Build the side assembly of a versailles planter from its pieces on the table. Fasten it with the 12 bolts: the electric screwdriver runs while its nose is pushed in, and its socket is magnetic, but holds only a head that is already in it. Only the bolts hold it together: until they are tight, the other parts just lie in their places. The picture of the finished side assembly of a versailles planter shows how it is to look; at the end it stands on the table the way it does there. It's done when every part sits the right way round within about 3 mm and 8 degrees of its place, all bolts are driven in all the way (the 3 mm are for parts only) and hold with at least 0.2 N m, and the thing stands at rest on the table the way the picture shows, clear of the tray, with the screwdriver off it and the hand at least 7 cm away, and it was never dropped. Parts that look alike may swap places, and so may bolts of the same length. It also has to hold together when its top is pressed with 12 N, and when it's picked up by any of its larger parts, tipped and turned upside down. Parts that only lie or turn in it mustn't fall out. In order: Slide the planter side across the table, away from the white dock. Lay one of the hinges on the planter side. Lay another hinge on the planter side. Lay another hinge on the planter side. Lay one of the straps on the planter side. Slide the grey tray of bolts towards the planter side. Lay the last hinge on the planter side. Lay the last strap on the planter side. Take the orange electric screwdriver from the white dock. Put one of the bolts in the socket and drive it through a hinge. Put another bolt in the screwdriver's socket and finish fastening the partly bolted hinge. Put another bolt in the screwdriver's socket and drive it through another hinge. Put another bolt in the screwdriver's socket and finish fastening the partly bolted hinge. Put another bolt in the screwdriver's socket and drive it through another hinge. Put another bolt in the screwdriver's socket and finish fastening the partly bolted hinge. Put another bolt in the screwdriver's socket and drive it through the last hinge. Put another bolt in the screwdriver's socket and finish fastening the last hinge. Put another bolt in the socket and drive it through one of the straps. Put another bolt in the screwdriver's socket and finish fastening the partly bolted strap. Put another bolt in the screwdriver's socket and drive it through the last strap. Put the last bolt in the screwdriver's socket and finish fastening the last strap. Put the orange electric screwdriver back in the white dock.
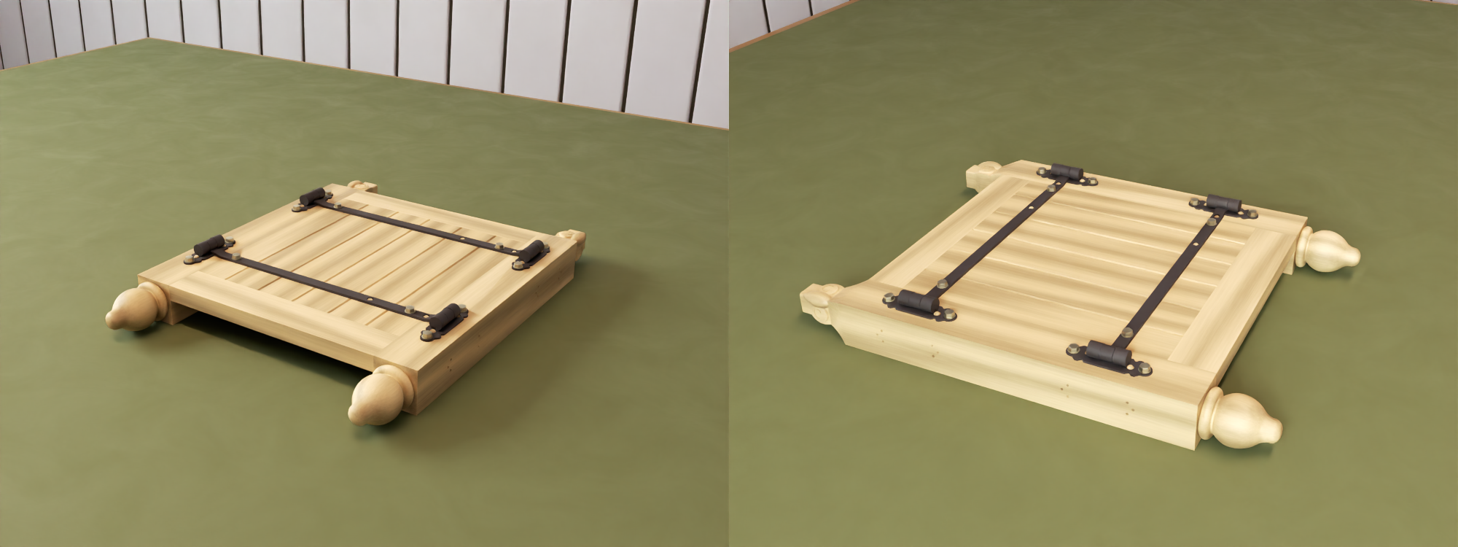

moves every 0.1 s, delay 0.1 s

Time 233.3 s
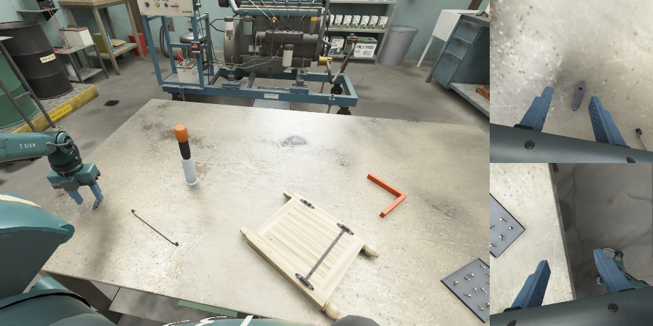C541 R611622264513599498488500401060e627550196 L375640366501600496599499516050e386546305 E525541

L499509499501500500500
L500506500
L499503500
L498500500
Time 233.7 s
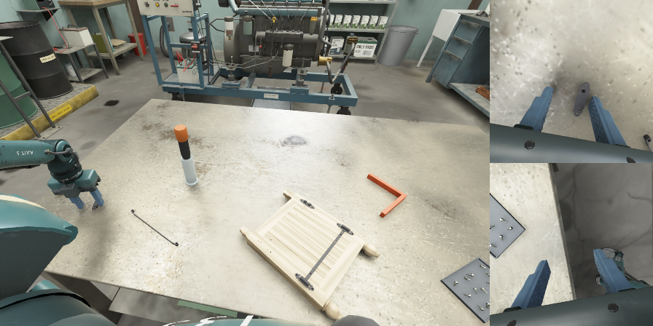C541 R611622264513599498488500401060e627550196 L375644365501600500599499516050e385546304 E525541

L495500499
L493499499
L493498499
L493498499
